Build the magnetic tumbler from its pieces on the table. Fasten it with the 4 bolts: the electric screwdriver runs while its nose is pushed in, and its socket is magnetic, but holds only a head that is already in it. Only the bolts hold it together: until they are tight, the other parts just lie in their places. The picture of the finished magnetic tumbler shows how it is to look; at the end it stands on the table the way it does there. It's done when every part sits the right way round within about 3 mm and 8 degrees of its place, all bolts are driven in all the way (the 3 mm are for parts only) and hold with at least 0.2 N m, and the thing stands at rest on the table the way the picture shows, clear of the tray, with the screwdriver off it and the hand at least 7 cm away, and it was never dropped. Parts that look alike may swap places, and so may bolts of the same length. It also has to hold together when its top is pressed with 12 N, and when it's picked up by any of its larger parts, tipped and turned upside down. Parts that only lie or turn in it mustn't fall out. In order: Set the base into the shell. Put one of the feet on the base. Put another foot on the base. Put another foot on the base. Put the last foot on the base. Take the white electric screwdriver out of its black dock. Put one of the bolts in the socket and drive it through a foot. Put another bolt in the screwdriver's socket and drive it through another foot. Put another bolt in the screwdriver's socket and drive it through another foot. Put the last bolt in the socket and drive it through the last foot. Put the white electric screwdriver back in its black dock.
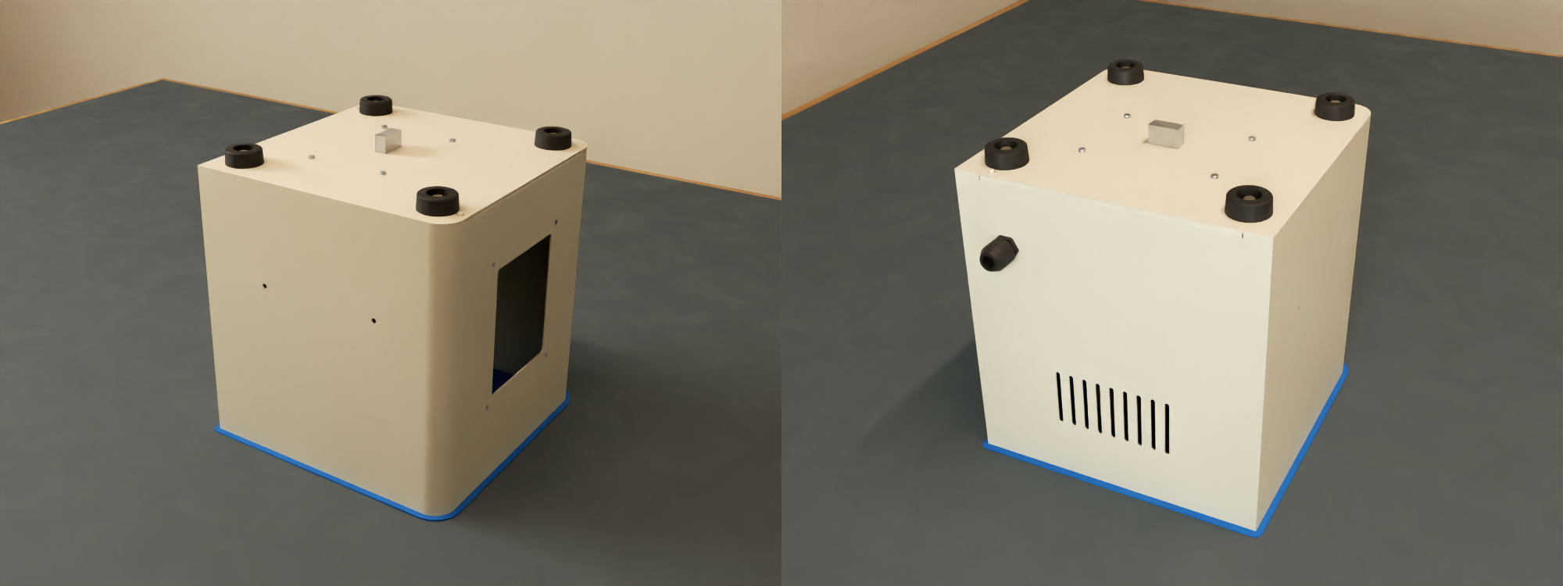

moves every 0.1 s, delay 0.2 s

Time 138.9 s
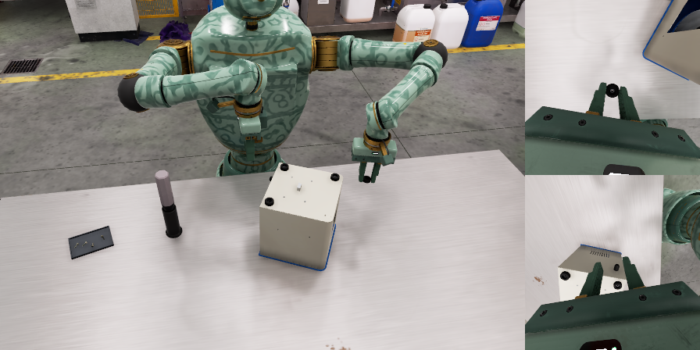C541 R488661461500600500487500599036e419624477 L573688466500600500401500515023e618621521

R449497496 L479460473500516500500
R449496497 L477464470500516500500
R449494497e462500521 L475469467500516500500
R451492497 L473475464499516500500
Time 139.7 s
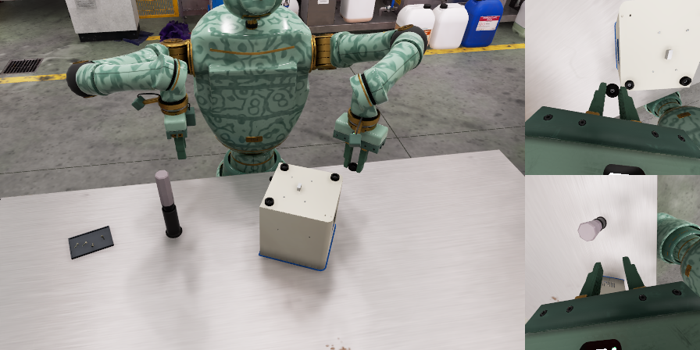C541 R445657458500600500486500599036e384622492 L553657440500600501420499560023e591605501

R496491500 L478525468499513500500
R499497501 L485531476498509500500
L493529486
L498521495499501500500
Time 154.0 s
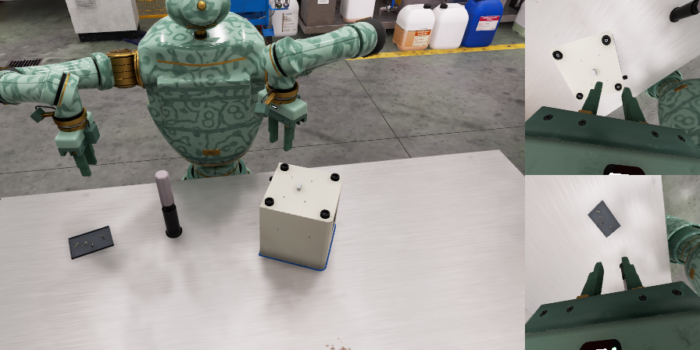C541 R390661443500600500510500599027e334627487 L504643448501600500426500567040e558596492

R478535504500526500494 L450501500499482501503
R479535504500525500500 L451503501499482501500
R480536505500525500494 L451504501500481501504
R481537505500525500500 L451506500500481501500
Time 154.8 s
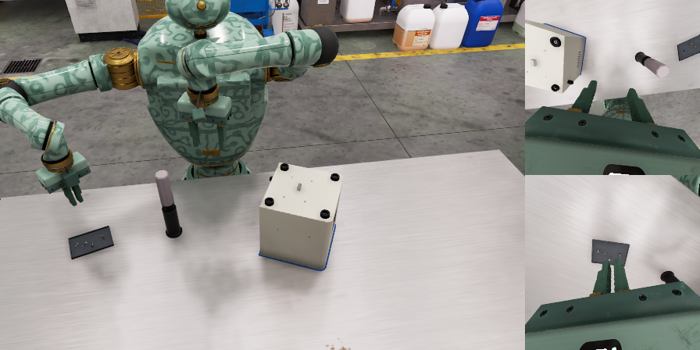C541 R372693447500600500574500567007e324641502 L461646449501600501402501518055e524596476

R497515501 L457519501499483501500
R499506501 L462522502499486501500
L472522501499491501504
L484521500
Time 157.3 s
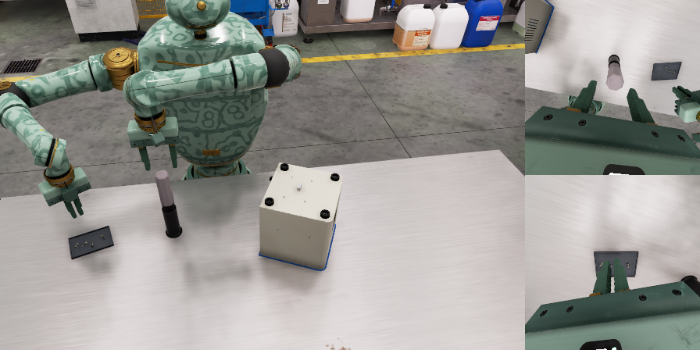C541 R370703447499600501579500561007e324643503 L435662449501600500401501486056e503605472

L497528497
L498531499
L499532500
L499531500
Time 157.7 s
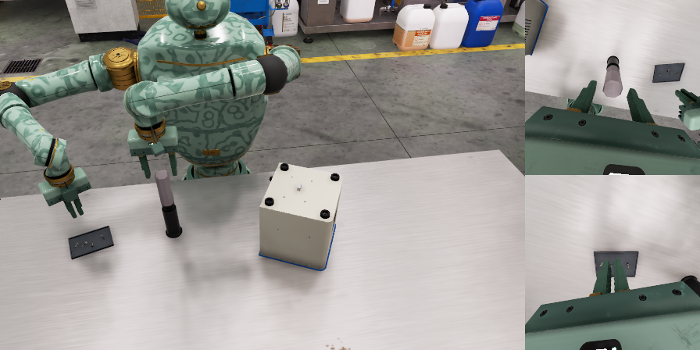C541 R370703447499600501579500561007e324643503 L434671448501600500401501486056e502612470

L500525500
L501517501
L501508502
hold
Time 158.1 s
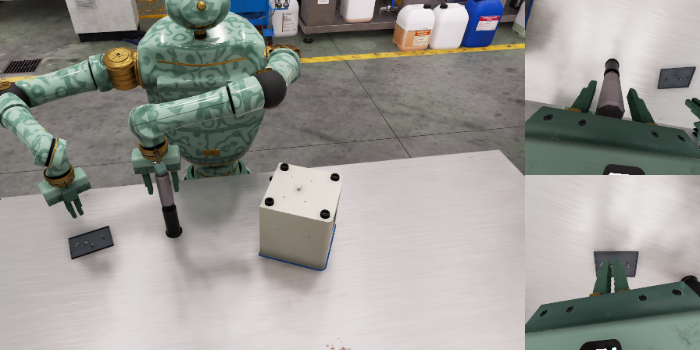C541 R370703447499600501579500561007e324643503 L434683448501600500401501487056e502618468

hold
L500499500500500500460
L500499500500500500460
L500500501500501500460
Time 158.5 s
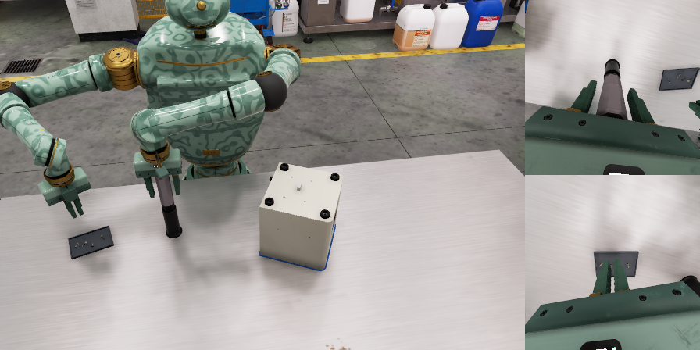C541 R370703447499600501579500561007e324643503 L434685448501600500401501486056e502618468

L500500501500501501490
L500500501500500501490
L499500501500500500490
hold
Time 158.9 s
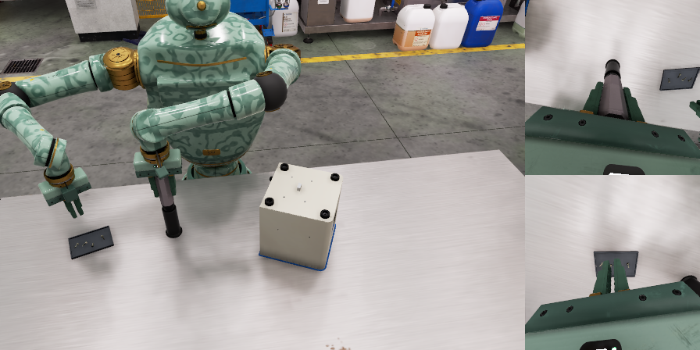C541 R370703447499600501579500561007e324643503 L434684448501600500401501487034e503618468

hold
hold
hold
hold
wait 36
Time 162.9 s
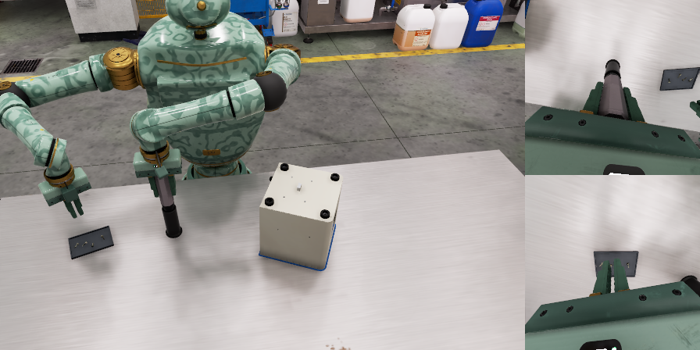C541 R370703447499600501579500561007e324643503 L434684448501600500401501487034e502618468

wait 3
R502501498500501500500 L500495501
R507504493500503500500 L500484500
R512507489500507500500 L500470500
R512510489500515500500 L501457500
R510512490499522500500 L500449500
R508512492499524500500 L498448501
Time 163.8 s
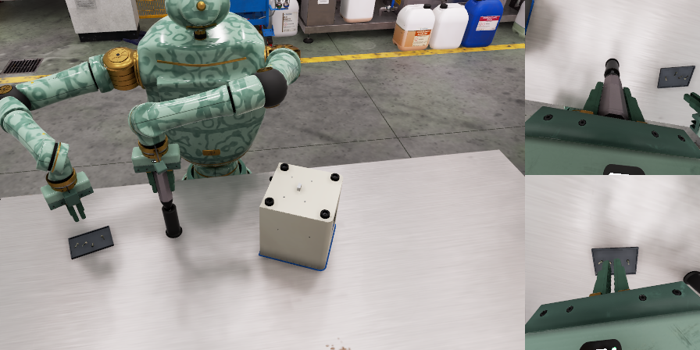C541 R372704445499600501582500557007e326644499 L434678448501600501401501487034e502615469

R507512494500524500500 L501452502
R507514493500523500500 L510453501
R508516493500519500500 L520455500500501500500
R507517494499511500500 L528459498500502500500
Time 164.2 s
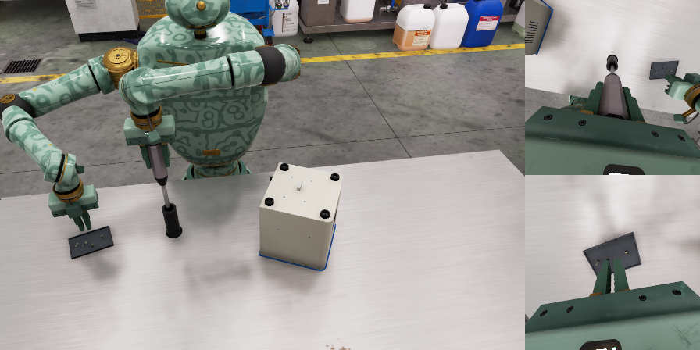C541 R376710441500600501597500525007e329649495 L434657448501600500401501487034e501603474

R505514496 L533465498500503500500
R502507498 L537467497500503500500
L540469496500503500500
L542471496500503500500
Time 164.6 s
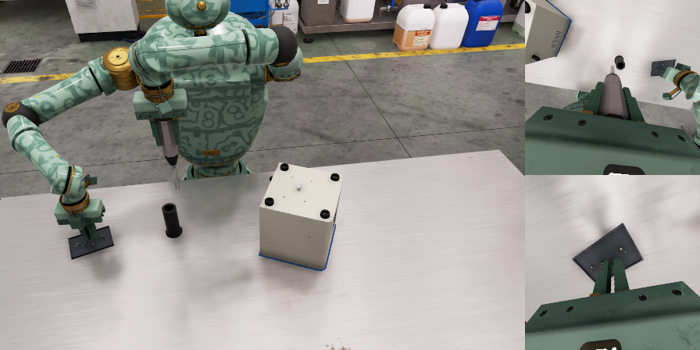C541 R379717438500600501600500507007e332653492 L447638447500600500400500491033e513591479

L542474495500503500500
L543476494500502500500
L544478494500502500500
L544479495500503500500
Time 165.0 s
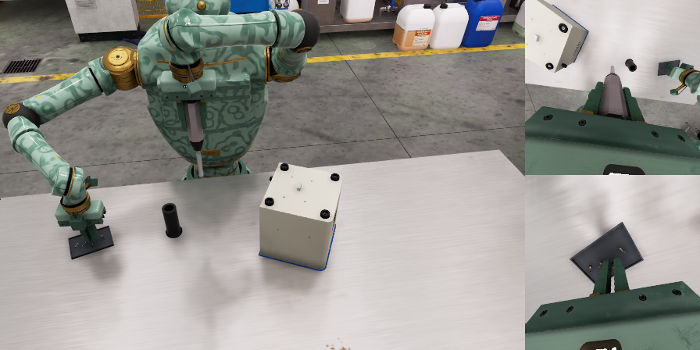C541 R379718438500600500600500507007e332653492 L465626445500600501400500495033e525586484

L545481495500503499500
L545482494500502499500
L545483494500502500500
L543486495499502500500
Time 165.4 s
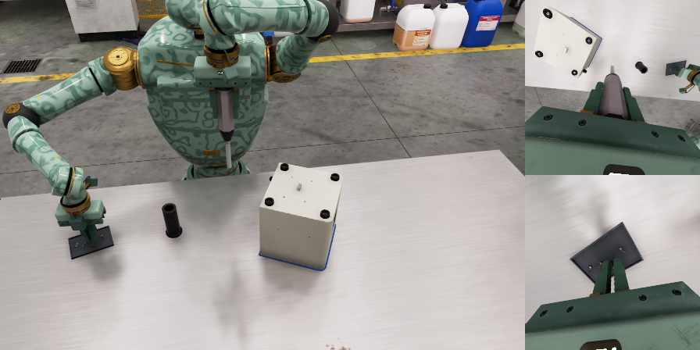C541 R379718438500600500600500508007e332653492 L483618442500600501400500499034e536583490

L538490497
L530494498500501499500
L520497498
L509498499
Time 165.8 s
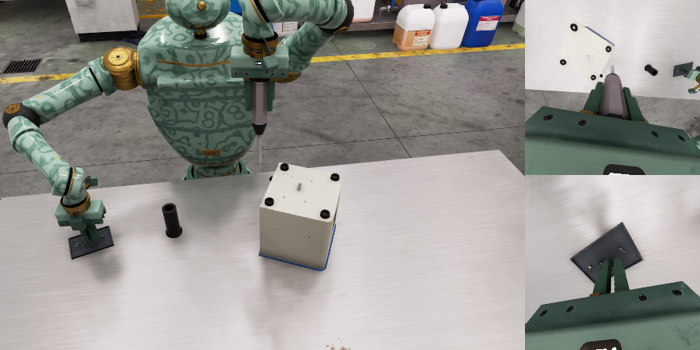C541 R379717438500600500600500508007e332653492 L499613440499600500400499501034e542581494

hold
L500499501
hold
hold
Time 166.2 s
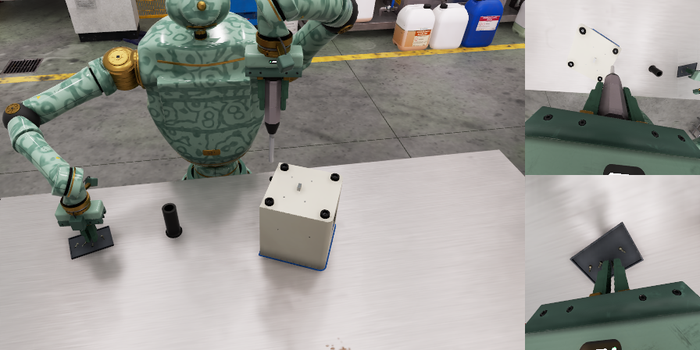C541 R379718438500600500600500508007e332653492 L504613440500600500400500502034e544581495

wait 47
R501501501
R501504501
R501505501
R500505501
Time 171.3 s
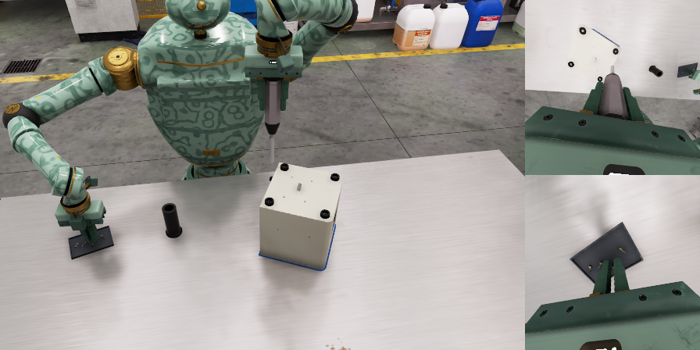C541 R379718438500600500600500508007e332653492 L504613440500600500400500502034e544581495

R500504501
R500503501
R500502501
R500502501
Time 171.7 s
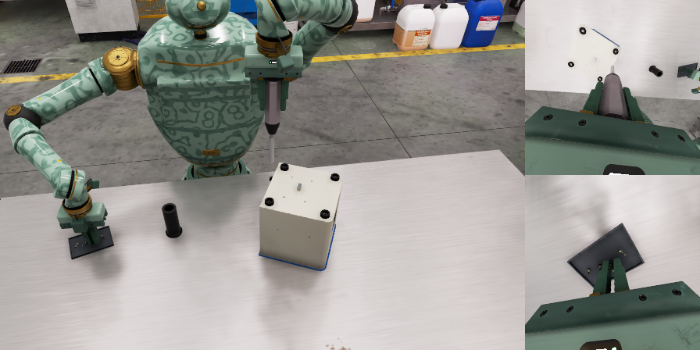C541 R379720438500600500600500508007e332654492 L504613440500600500400500502034e544581495

R500503500
R500503500
R500503500
R500499501
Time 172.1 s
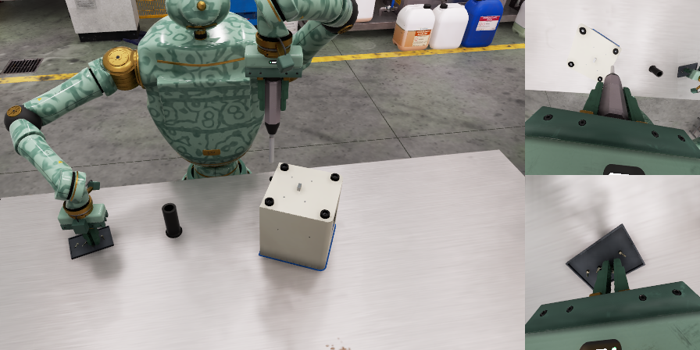C541 R379721438500600501600500508007e332655492 L504613440500600500400500502034e544581495

hold
hold
hold
hold
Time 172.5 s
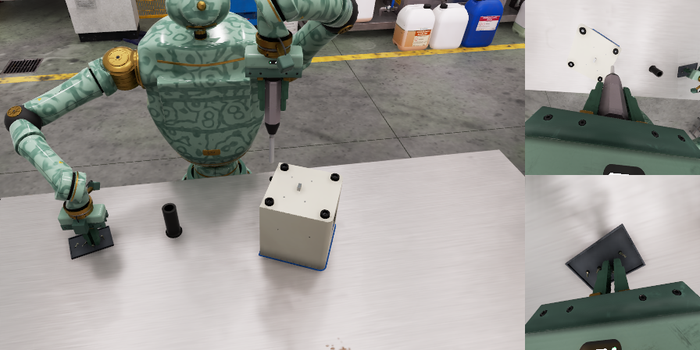C541 R379722438500600501600500508007e332655492 L504613439500600500400500502034e544581495

hold
R500500500500500500493
hold
hold
